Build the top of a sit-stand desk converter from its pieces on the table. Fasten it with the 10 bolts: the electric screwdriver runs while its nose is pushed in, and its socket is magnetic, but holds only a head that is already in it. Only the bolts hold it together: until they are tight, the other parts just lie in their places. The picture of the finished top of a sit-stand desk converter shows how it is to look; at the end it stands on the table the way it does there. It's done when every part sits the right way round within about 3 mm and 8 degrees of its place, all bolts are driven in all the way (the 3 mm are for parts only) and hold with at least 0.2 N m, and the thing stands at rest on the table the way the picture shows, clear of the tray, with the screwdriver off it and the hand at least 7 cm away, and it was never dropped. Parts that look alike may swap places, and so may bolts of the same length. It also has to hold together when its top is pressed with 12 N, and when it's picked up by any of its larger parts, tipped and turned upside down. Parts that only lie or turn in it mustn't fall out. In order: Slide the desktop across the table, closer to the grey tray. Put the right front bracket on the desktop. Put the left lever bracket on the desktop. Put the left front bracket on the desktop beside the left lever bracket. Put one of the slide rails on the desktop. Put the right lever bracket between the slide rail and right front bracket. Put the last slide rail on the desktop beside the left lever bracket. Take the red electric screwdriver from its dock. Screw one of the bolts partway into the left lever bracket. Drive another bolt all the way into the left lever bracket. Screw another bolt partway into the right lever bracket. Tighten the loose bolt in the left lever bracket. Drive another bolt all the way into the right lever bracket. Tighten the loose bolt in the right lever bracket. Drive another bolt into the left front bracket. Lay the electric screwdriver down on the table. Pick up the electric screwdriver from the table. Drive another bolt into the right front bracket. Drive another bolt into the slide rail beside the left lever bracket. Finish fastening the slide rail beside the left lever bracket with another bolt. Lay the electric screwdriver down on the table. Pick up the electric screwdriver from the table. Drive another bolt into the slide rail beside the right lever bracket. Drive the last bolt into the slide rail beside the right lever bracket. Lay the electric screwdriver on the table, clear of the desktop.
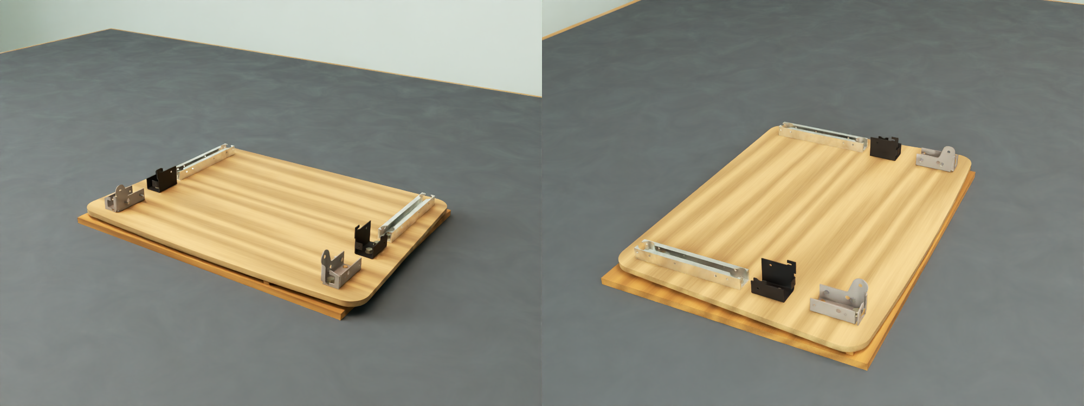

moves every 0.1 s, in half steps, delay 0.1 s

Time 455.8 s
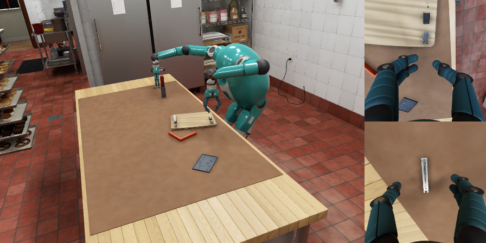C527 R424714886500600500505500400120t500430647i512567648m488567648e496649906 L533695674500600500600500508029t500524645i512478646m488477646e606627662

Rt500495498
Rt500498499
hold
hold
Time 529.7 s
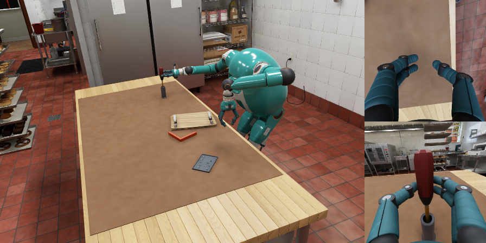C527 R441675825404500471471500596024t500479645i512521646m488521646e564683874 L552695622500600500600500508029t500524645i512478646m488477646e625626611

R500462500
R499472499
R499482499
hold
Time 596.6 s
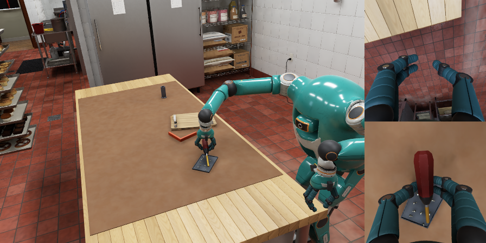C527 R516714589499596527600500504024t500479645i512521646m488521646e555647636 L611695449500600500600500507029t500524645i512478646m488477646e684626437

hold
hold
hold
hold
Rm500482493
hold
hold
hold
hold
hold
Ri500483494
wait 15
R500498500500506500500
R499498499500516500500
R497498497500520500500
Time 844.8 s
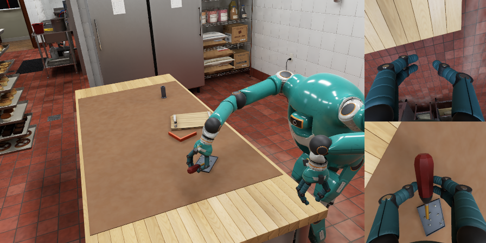C527 R500708531461592497424470558024t500479645i512521646m488521646e562652596 L608695458500600500600500507029t500524645i512478646m488477646e681626446

R499522501
hold
hold
hold
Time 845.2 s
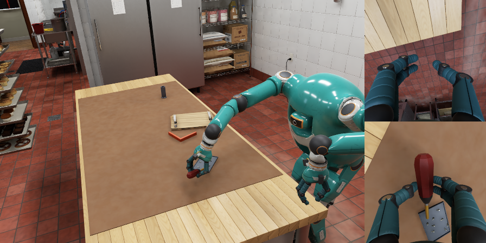C527 R499712531461592498425469558024t500479645i512521646m488521646e562654596 L608695458500600500600500507029t500524645i512478646m488477646e681626446

hold
hold
hold
hold
hold
hold
hold
hold
hold
hold
hold
hold
hold
hold
hold
hold
hold
hold
hold
hold
Ri500483494
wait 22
R501482499
R500462500
R499446513499508499500
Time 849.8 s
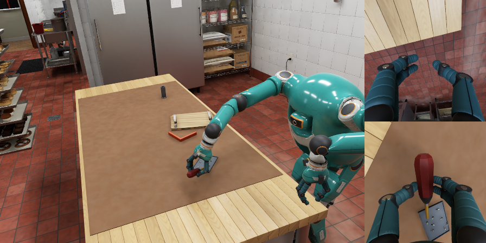C527 R499708531461592498425469558024t500479645i512521646m488521646e561652596 L608695458500600500600500507029t500524645i512478646m488477646e681626446

R497442534499518496500
R495456562496532493500e473476550
R495482585493546490500
R493500598491554489500
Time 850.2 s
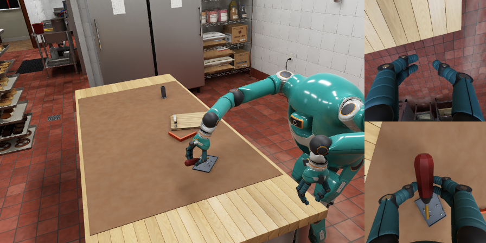C527 R499700544465594503439475575024t500479645i512521646m488521646e556648607 L608695458500600500600500507029t500524645i512478646m488477646e681626446

R493502600491558489500
R493502598490562490500
R491502595486566492500e486506574
R488502595484568493500
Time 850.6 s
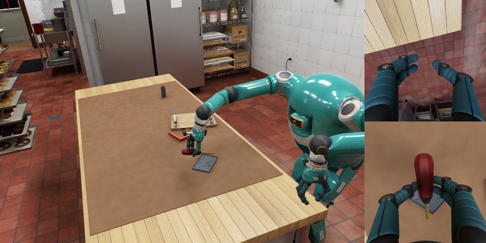C527 R497701565475596508479486597024t500479645i512521646m488521646e552650623 L608695458500600500600500507029t500524645i512478646m488477646e681626446

R483500596484568496500
R479500592483570497500
R474502589484570499500
R475520574486558500500e503510551
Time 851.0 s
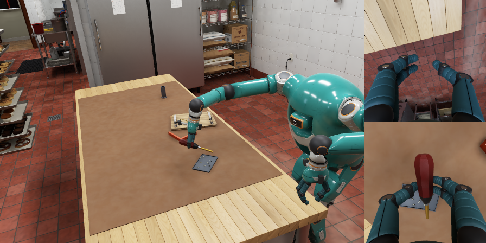C527 R493701586481598507530499595024t500479645i512521646m488521646e551653638 L608695458500600500600500507029t500524645i512478646m488477646e681626446

R482540555490542501500
R490550533496524501500
R496550510499510501500
R500540500
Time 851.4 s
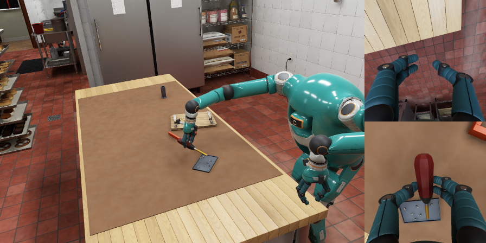C527 R490711593482598506550504587024t500479645i512521646m488521646e552657643 L608695458500600500600500507029t500524645i512478646m488477646e681626446

R500528500
R500514500
hold
hold
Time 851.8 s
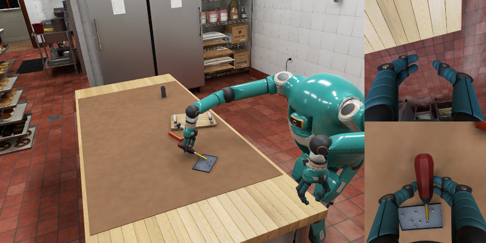C527 R490716593482598507550503587024t500479645i512521646m488521646e553660643 L608695458500600500600500507029t500524645i512478646m488477646e681626446

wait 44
R501498499
R504500496
R507500493
R511500491e503512500
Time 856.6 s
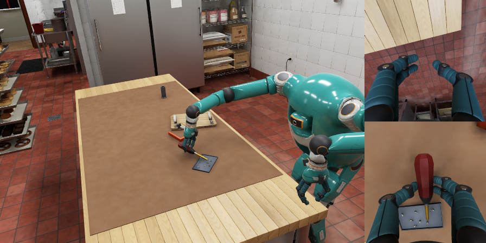C527 R491716593482598506550503587024t500479645i512521646m488521646e553660643 L608695458500600500600500507029t500524645i512478646m488477646e681626446

R516500490e506524497
R516500490e507532496
R516498493e508532494
R516498493
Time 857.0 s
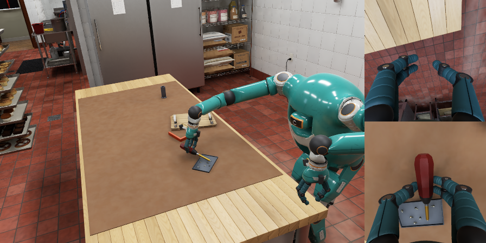C527 R494716591482598506550503587024t500479645i512521646m488521646e554666642 L608695458500600500600500507029t500524645i512478646m488477646e681626446

R513496493e506518494
R510500493
R507500496
hold
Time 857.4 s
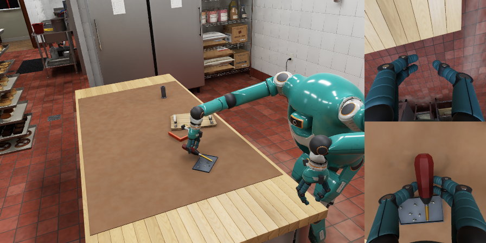C527 R496716589482598506550504587024t500479645i512521646m488521646e555669642 L608695458500600500600500507029t500524645i512478646m488477646e681626446

hold
hold
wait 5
R501498499e503508497
R503498497
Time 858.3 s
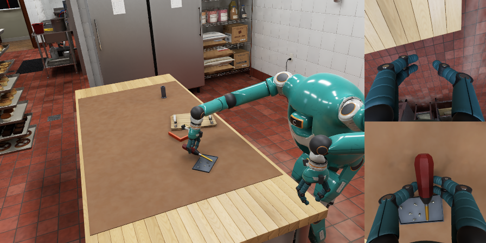C527 R496716589482598506550504587024t500479645i512521646m488521646e555669642 L608695458500600500600500507029t500524645i512478646m488477646e681626446

hold
R504498499
R504498499
Re503508497
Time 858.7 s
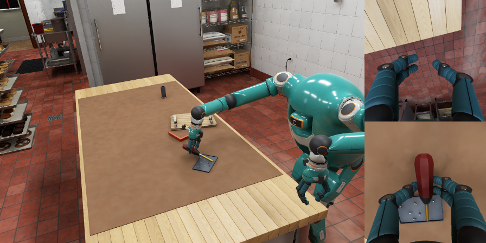C527 R497716589482598507550504587024t500479645i512521646m488521646e556670641 L608695458500600500600500507029t500524645i512478646m488477646e681626446

R501498499
R503498497
R503498497
R503498497
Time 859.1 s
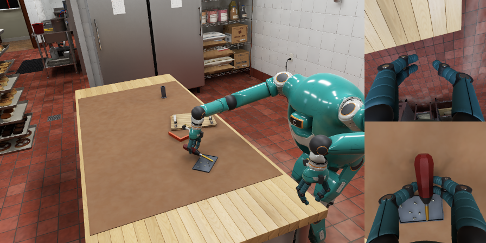C527 R498716589482598506550504587024t500479645i512521646m488521646e556671641 L608695458500600500600500507029t500524645i512478646m488477646e681626446

R504498499
R504498499e503508497
R504500499
hold
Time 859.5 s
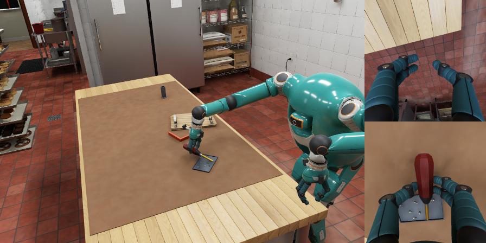C527 R498716589481598507550504587024t500479645i512521646m488521646e556672641 L608695458500600500600500507029t500524645i512478646m488477646e681626446

R500498500
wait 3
R501500499
hold
hold
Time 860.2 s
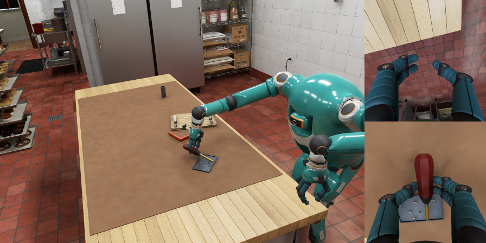C527 R498716588482598507550504587024t500479645i512521646m488521646e556672640 L608695458500600500600500507029t500524645i512478646m488477646e681626446

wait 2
R500500500
R496500501
R492500506
R489498509
R486498509
